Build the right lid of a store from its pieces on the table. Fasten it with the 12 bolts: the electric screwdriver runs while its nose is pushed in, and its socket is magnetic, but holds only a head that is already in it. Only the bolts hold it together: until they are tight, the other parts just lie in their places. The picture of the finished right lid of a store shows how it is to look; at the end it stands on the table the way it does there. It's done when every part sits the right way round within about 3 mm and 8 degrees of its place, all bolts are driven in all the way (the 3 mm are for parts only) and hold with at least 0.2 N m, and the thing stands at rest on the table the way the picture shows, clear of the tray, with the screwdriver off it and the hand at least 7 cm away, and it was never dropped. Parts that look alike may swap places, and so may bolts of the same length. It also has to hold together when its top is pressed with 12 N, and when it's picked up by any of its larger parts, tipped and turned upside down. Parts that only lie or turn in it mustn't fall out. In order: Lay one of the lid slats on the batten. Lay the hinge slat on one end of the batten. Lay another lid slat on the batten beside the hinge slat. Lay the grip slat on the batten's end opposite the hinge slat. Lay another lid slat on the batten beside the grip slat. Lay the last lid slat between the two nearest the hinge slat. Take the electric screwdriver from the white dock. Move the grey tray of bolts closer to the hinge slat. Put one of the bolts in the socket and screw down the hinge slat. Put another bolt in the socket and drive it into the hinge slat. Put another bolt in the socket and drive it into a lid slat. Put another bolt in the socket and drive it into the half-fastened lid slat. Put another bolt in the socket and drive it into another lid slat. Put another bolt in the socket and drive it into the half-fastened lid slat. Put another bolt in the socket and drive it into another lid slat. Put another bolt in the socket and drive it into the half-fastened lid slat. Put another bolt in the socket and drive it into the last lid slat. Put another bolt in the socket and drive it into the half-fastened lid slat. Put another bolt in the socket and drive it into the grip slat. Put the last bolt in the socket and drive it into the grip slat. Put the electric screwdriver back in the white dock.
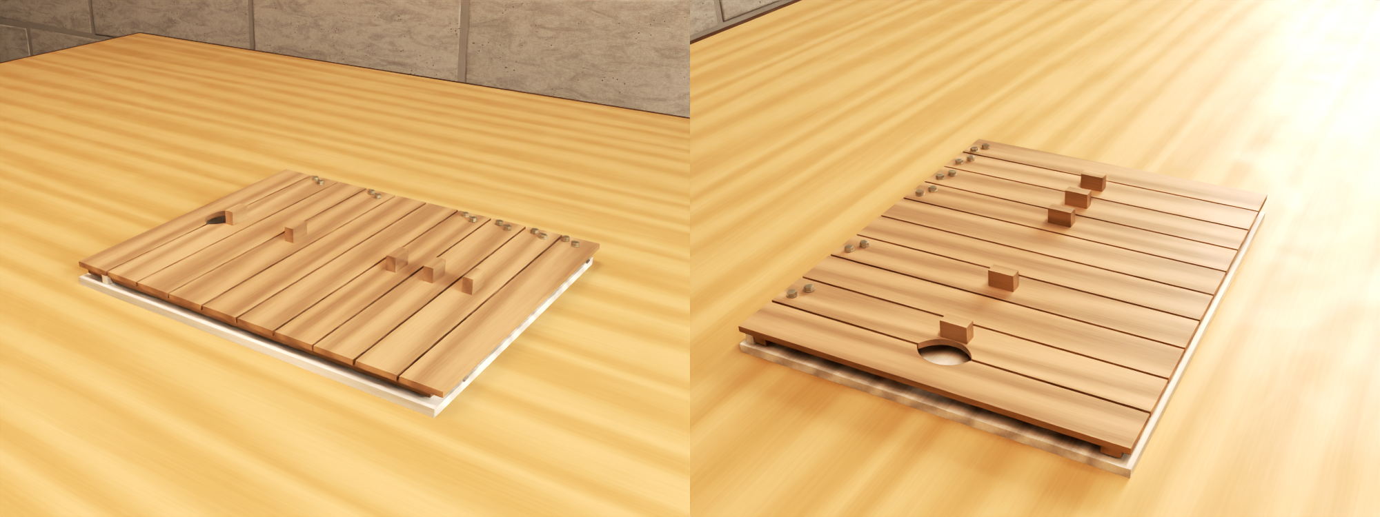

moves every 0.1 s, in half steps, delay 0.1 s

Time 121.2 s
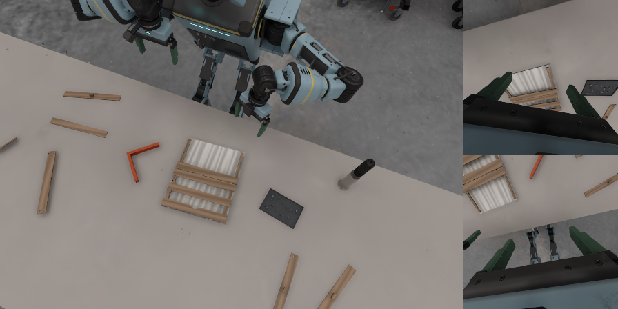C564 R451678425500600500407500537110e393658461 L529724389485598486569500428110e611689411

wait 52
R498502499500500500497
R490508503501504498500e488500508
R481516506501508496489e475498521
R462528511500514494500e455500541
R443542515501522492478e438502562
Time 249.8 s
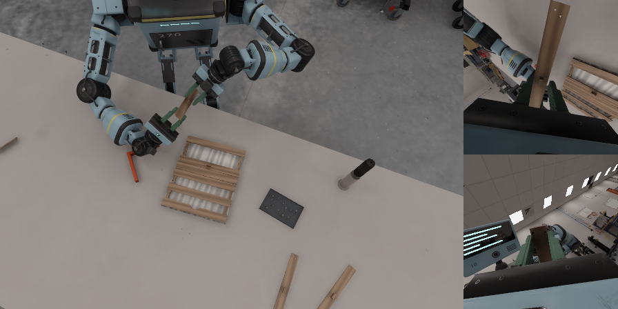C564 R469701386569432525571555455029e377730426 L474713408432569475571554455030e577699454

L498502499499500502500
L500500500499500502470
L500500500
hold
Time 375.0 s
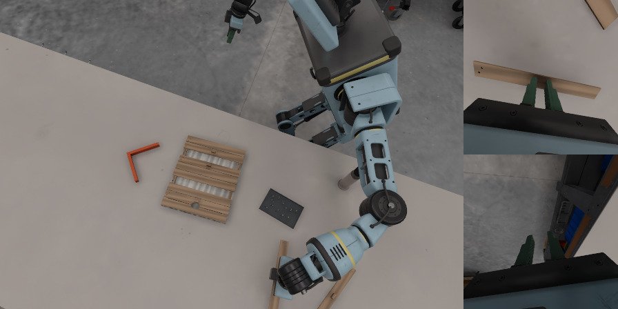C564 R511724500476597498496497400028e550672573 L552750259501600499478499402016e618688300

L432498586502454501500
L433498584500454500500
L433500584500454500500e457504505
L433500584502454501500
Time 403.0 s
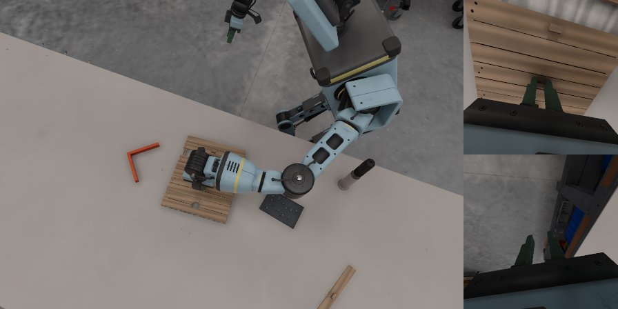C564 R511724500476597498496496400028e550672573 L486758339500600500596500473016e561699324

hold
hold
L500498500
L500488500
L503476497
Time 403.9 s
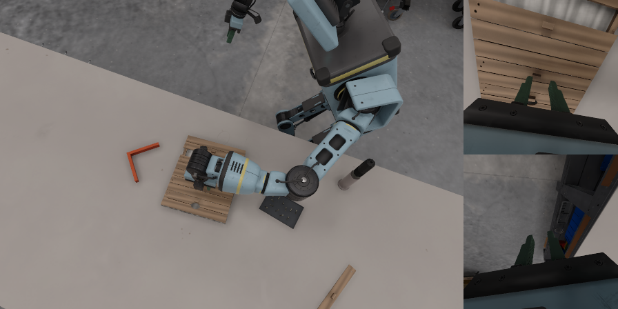C564 R510724500476597497496496400028e550672573 L489752336500600500596500472036e565696321

L581502432501510498500
L582500430501512498500
L583500433501512498500
L583498433500510500500
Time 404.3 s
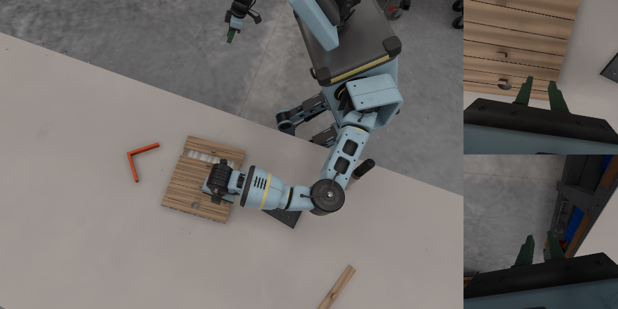C564 R511724499476597497496496400028e550672573 L506750323500600500594499465032e582695309

L582498430500510500500
L584500429501510498503
L583498431501510498500
L583498431500510500494
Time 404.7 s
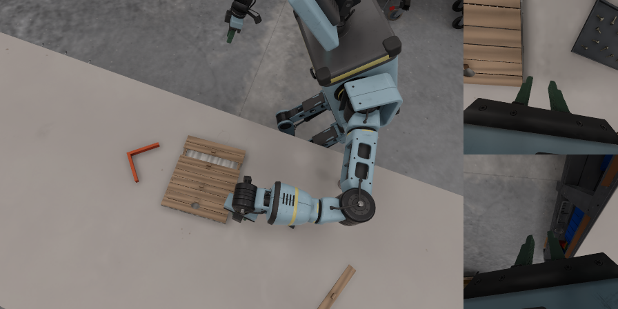C564 R511724499476597497496496400028e550672573 L524750308500600500591500458035e601692302

L582498430500510500500
L582500430500510500500
L580500429500510500500
L582502430501510498500
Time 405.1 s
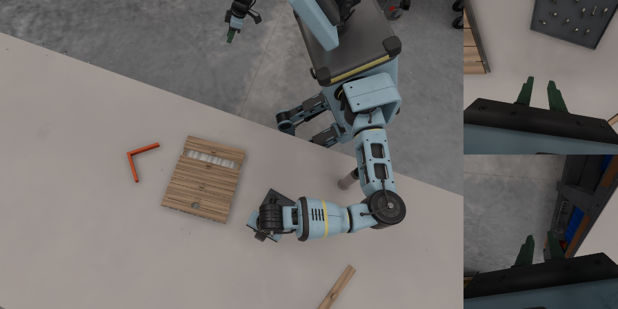C564 R511724500476597497496496400028e550672573 L542750293500600500587500451029e619688300

L582500430501510498500
L583500431500510500503e561488508
L583500431500510500500
L583498431500510500494
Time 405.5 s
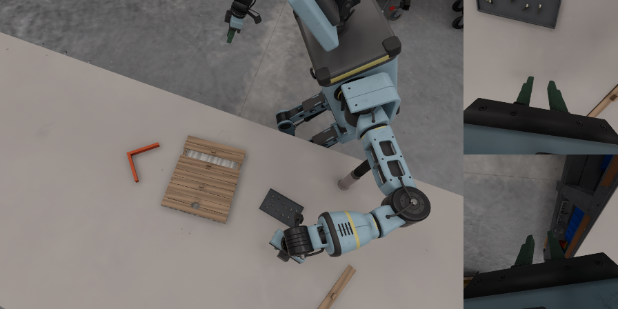C564 R511724499476597497496496400028e550673573 L560750278500600500583500444032e633684301

L583496431500510500500
L583500433500510500496e539492510
L581500432498510499500
R500500500 L579500431498510499500
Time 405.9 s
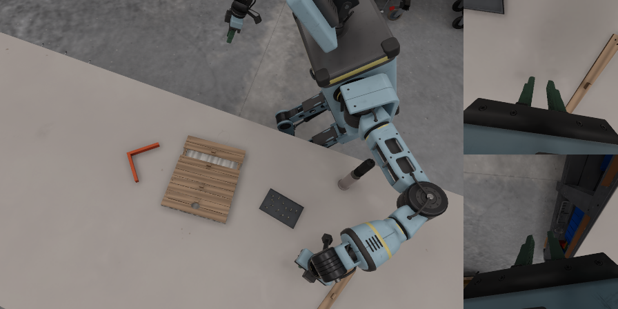C564 R511724500476597497496496400028e550673573 L579750264500600501579501438025e643681304

L579500431501510498500
L573500435500510500500
L559510450498508499500
L542520467498506499500
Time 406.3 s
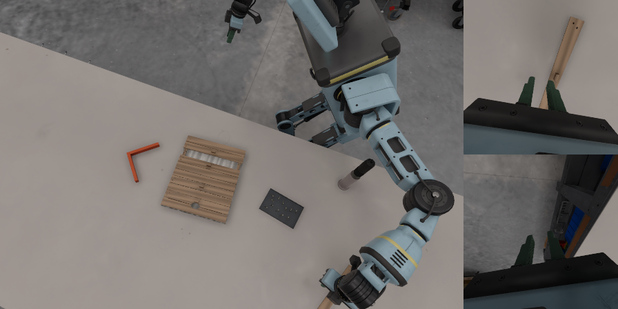C564 R511724500476597498496496400028e550673573 L595749249500600501574501432025e646680305

L521524484
L506524496500500500500
L500516500
hold
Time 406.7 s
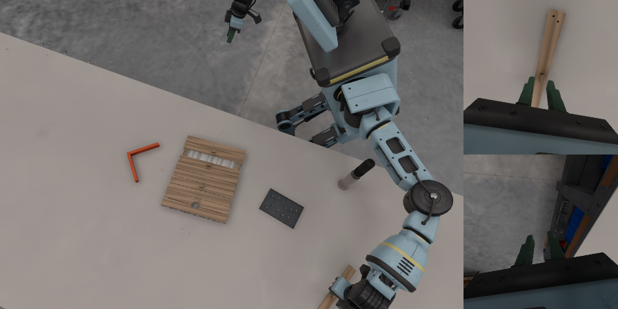C564 R511724500476597498496496400028e550673573 L601754245500600500572500430025e646681305

hold
hold
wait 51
L500506500
L500514500
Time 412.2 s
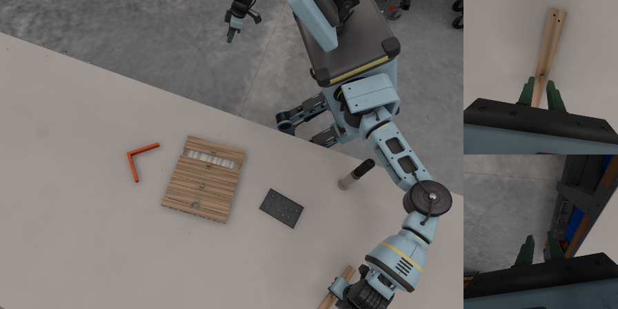C564 R511724500476597498496497400028e550673573 L601755245500600500572500431025e646681305

L501524498
L501528498
L501522498498500499500
L501516498
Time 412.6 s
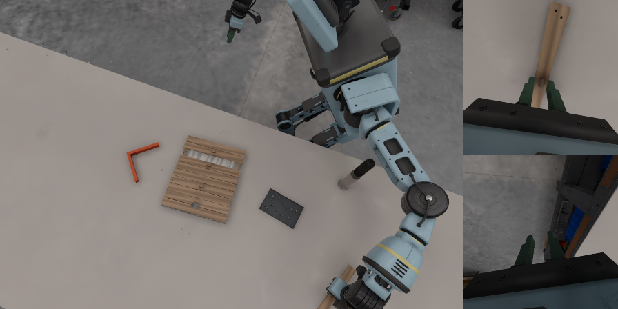C564 R511724500476597498496497400028e550673573 L601760244500600500572500431025e644682304

L500508500
hold
hold
L500500500500500500475
hold
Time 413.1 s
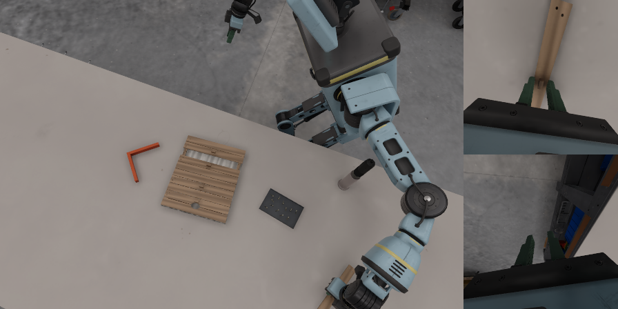C564 R511724500476597498496497400028e550673573 L601761244500600500572500431025e644682304

hold
hold
L500498500
L500488500
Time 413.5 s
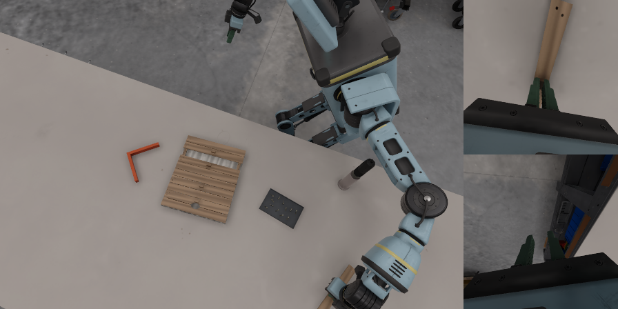C564 R511724500476597498496496400028e550673573 L601761244500600500572500431006e644682304

L500476500
L502460501e514500503
L502452501
L500458500
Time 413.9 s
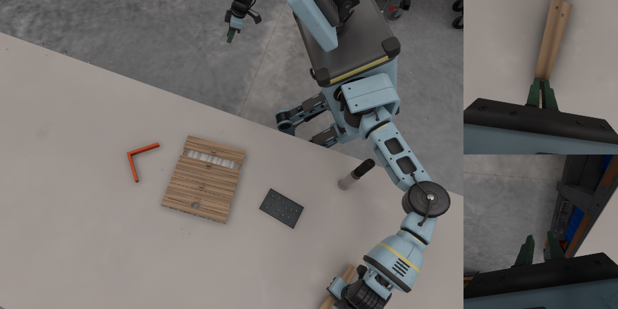C564 R511724500476597498496497400028e550672573 L601756244500600500572500430006e646682305

L500474500
L500486500
L500496500
hold
